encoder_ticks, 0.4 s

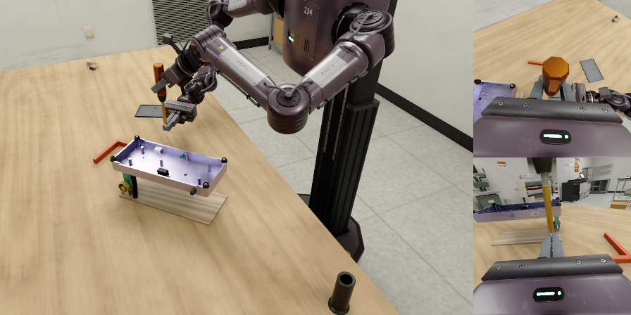R joints 52 60 -107 97 38 13 -115, 535 -142 111, 70 71 -11, 71 -70 0, 2. L joints 68 17 -68 99 -55 -40 99, 546 -140 264, 55 -54 -64, -70 -72 0, 29. Torso joints 726. Base. Camera 757 924 782, -33 -73 -60, -91 41 0
2635,2732,829,3147,2478,2194,734,2,2818,2242,1275,3179,1420,1595,3174,29,726,0,0,2048

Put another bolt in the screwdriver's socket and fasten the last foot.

2635,2732,829,3147,2478,2194,734,0,2807,2248,1265,3180,1444,1592,3156,20,726,0,0,2048
